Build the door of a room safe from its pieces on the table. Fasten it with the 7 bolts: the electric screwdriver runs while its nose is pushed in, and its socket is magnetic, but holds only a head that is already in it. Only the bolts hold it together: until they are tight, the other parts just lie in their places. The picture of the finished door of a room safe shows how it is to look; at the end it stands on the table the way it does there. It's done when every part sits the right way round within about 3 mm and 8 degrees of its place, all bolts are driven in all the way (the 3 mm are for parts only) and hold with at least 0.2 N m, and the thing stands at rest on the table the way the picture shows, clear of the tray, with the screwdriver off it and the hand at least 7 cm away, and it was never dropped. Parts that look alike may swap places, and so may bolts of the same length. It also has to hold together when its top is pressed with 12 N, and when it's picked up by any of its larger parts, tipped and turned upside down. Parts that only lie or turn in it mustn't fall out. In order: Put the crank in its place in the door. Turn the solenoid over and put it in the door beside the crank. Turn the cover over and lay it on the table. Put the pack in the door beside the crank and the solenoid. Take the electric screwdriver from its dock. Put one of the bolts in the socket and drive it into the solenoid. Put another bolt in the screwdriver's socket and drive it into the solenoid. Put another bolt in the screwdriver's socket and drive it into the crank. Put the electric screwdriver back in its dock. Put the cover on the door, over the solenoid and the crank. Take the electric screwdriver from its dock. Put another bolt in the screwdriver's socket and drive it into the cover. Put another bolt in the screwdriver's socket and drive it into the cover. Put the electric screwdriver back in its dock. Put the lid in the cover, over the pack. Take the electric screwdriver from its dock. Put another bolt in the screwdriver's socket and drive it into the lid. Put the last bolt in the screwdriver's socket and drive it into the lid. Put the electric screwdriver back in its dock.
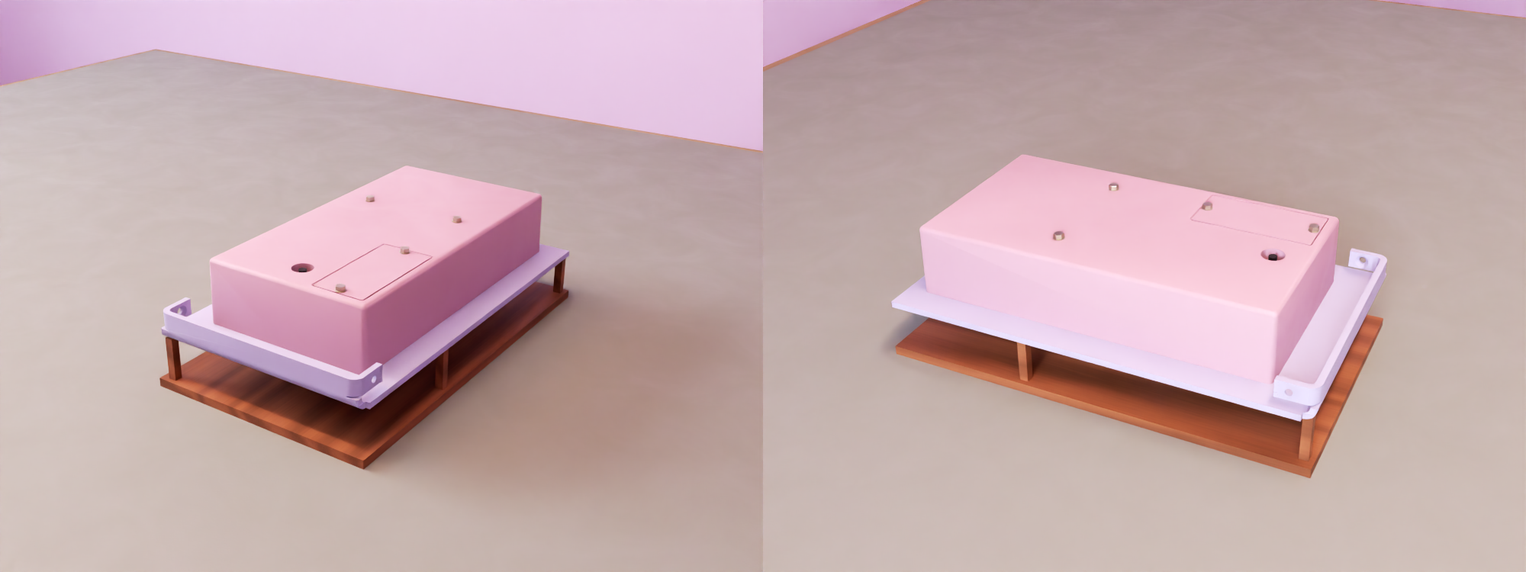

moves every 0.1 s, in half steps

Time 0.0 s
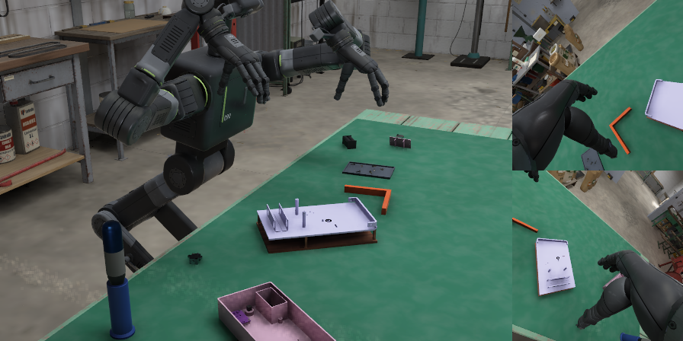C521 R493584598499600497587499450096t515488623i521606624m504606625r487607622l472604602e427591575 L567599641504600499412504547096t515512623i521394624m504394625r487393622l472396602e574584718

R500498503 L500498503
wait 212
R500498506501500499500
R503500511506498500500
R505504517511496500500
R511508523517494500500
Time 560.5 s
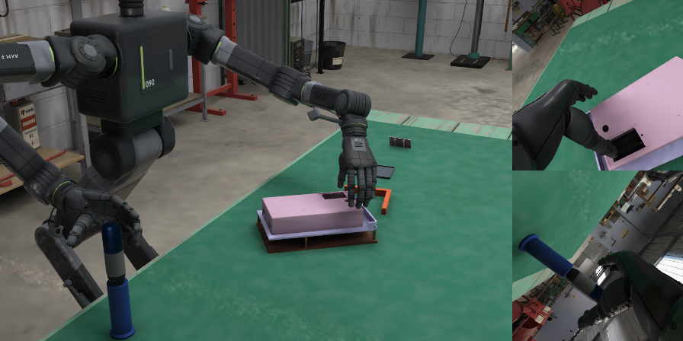C521 R427633511528508404595514529096t515488623i521606624m504606625r487607621l472605602e347556547 L556647597491599494483504598096t515512623i522395624m504394626r487393622l472398604e524603692

L500506503
L501512501
L501520501
L501522501
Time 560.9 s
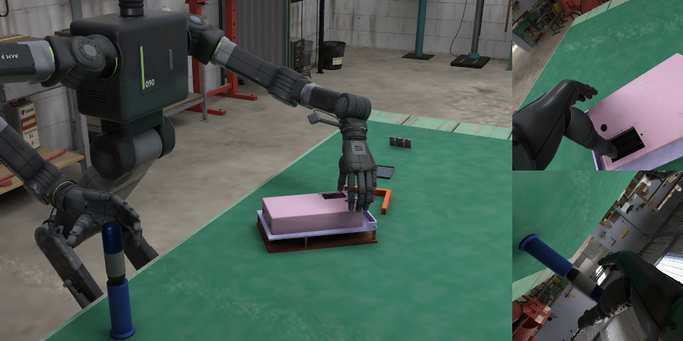C521 R427633511528508404595514529096t515488623i521606624m504606625r487607621l472605602e347556547 L556650597491599494483504598096t515512623i522395624m504394626r487393622l472398604e523604692

L501522501
L501518501
L503514503
L503512503
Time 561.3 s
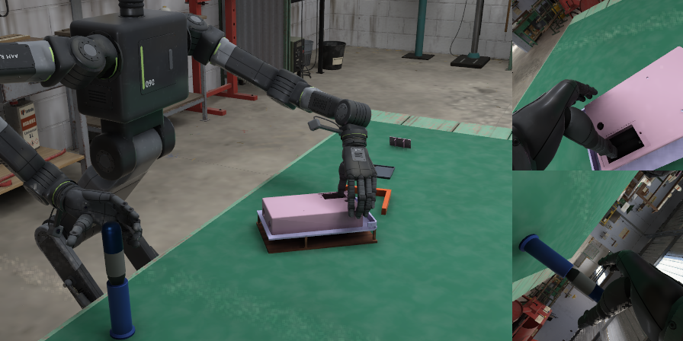C521 R427633511528508404595514529096t515488623i521606624m504606625r487607621l472605602e347556547 L556653597491599494483504598096t515512623i522395624m504394626r487393622l472398604e522606691

hold
hold
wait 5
L503498503
L503500506
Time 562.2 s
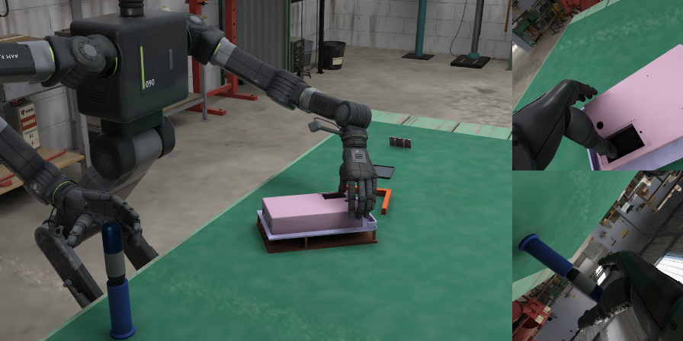C521 R427633511528508404595514529096t515488623i521606624m504606625r487607621l472605602e347556547 L556654597491599494483504598096t515512623i522395624m504394626r487393622l472398604e522606691

L504498507
hold
L504496504
hold
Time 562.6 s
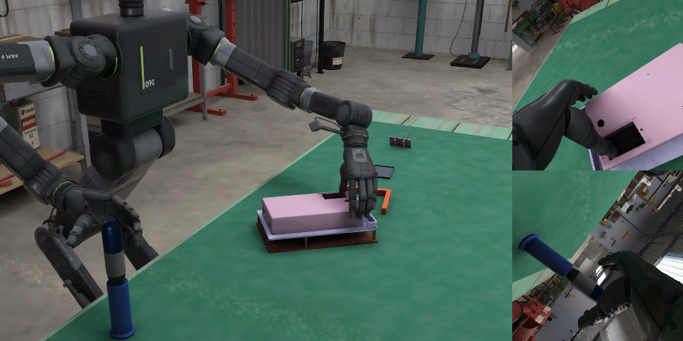C521 R427633511528508404595514529096t515488623i521606624m504606625r487607621l472605602e347556547 L557654598491599494483504598096t515512623i522395624m504394626r487393622l472398604e522606691

L504498504
L503498506
L504498507
hold
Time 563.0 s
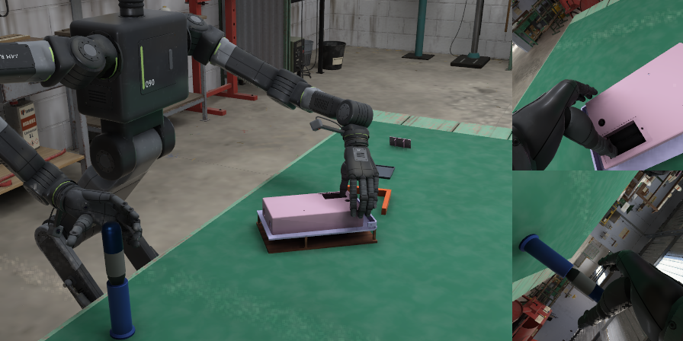C521 R427633511528508404595514529096t515488623i521606624m504606625r487607621l472605602e347556547 L558654599491599494483504598096t515512623i522395624m504394626r487393622l472398604e523606692

hold
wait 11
Lt499501499
hold
Lt500501500
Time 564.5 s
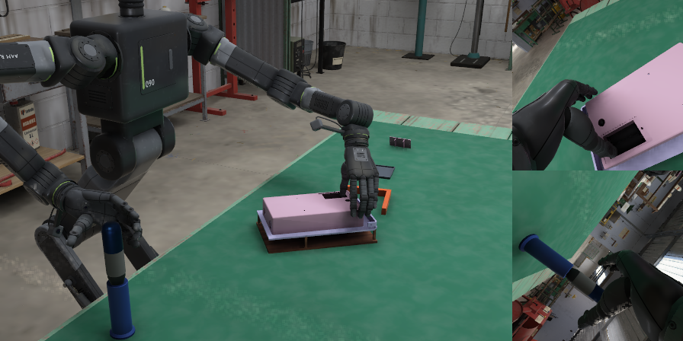C521 R427633511528508404595514529096t515488623i521606624m504606625r487607621l472605602e347556547 L558654599491599494483504598096t515512623i522395624m504394626r487393622l472398604e523606692

hold
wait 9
Lt500499500
hold
Lt499500500
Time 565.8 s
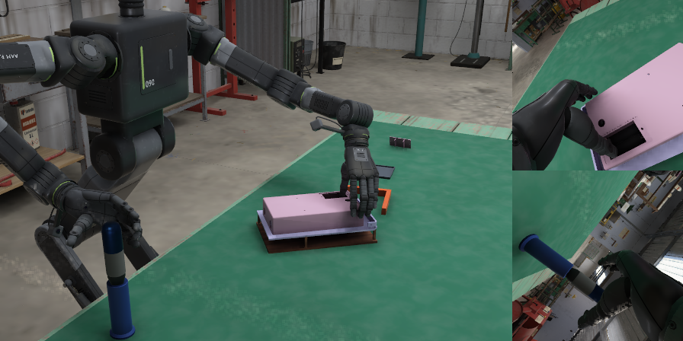C521 R427633511528508404595514529096t515488623i521606624m504606625r487607621l472605602e347556547 L558654599491599494483504598096t515511623i522395624m504394626r487393622l472398603e523606692

Lt500501500
hold
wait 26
L499498499
L497496497
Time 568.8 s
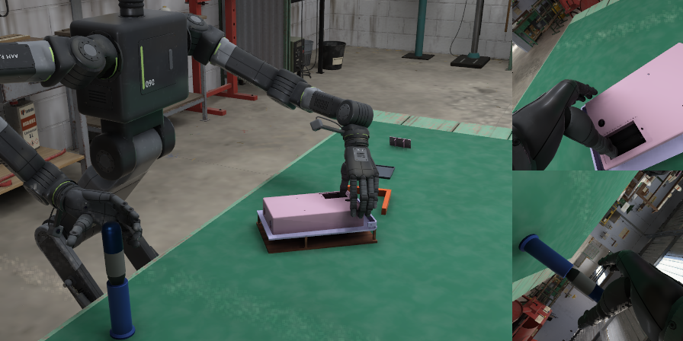C521 R427633511528508404595514529096t515488623i521606624m504606625r487607621l472605602e347556547 L557654599491599494483504598096t515512623i522395624m504394626r487393622l472398603e523606692

L494488494
L496478496
L499464499
L501460501e511478503
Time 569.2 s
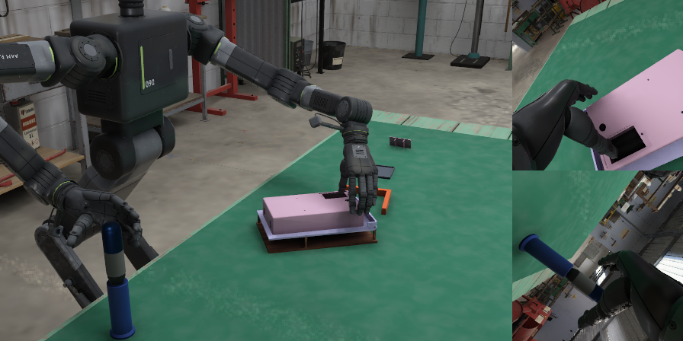C521 R427633511528508404595514529096t515488623i521606624m504606625r487607621l472605602e347556547 L557651598491599494483504598096t515512623i522395624m504394626r487393622l472398603e523605691

L501464501
L501476501
hold
hold
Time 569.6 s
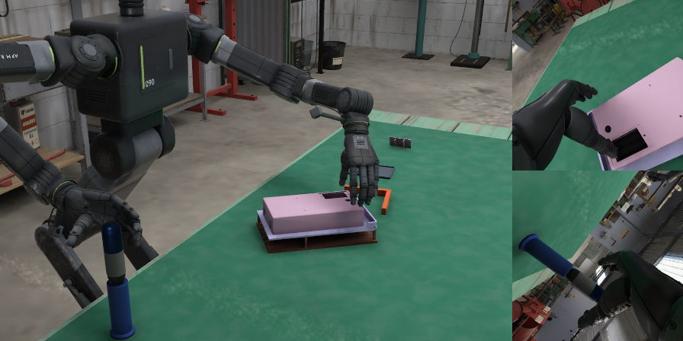C521 R427633511528508404595514529096t515488623i521606624m504606625r487607621l472605602e347556547 L557645598491599494483504598096t515512623i522395624m504394626r487393622l472398603e524602692

hold
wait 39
R500500503
R497510508499502499500
R494520517497502497500
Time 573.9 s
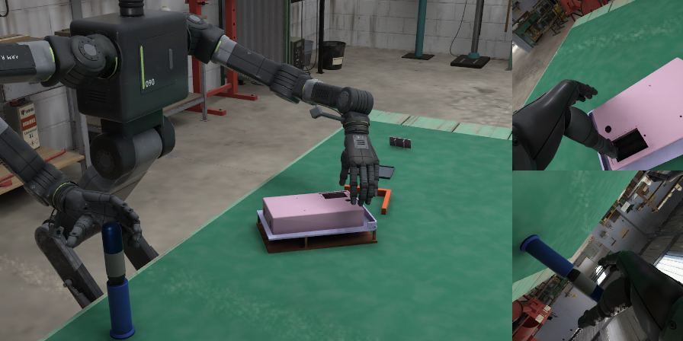C521 R426634512528508404595514528096t515488623i521606624m504606625r487607621l472605602e348557546 L557645598491599494483504598096t515512623i522395624m504394626r487393622l472398603e524602692

R494528520496500496500
R495526513494500494500
R500516497
R503506489
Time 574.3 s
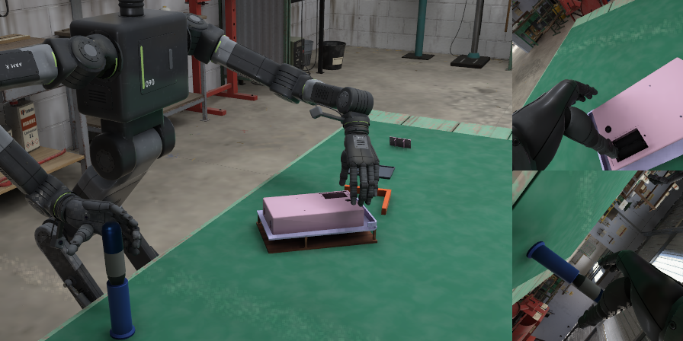C521 R426639514528505404595511528096t515488623i521606624m504606625r487607621l472605602e351562544 L557645598491599494483504598096t515512623i522395624m504394626r487393622l472398603e524602692

R503498489
hold
hold
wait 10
R504498496
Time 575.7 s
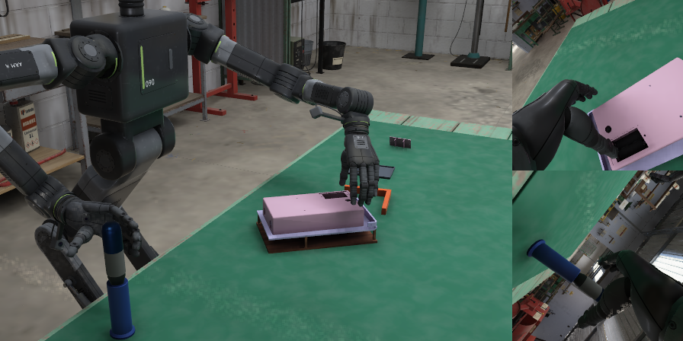C521 R426639512527505404595511528096t515488623i521606624m504606625r487607621l472605602e351562544 L557645598491599494483504598096t515512623i522395624m504394626r487393622l472398603e524602692

R507496487499500501500
R513498468
R518500452
R520502442499500501500
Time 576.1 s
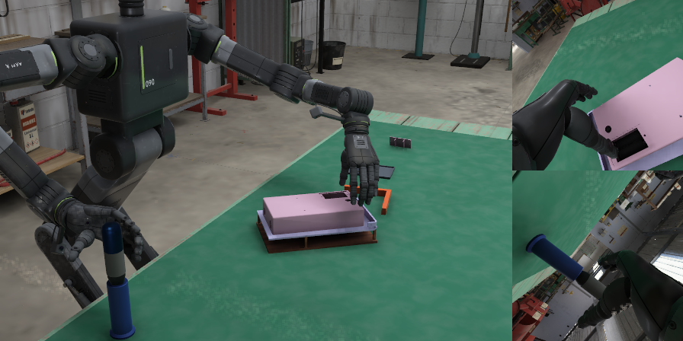C521 R428639506527504404595512528096t515488623i521606624m504606625r487607621l472605602e351563543 L557645598491599494483504598096t515512623i522395624m504394626r487393622l472398603e524602692

R521504441
R521504444
R522504451
R522502454
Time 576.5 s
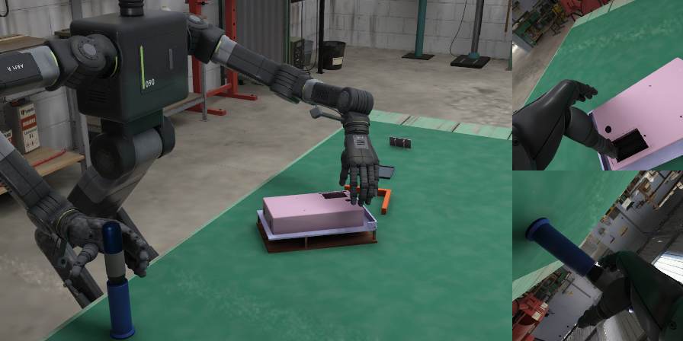C521 R433641495527504404595513527096t515488623i521606624m504606625r487607621l472605602e354566542 L557645597491599494483504598096t515512623i522395624m504394626r487393622l472398603e524602692

R521502455
R518500461
R513500471
R509500483
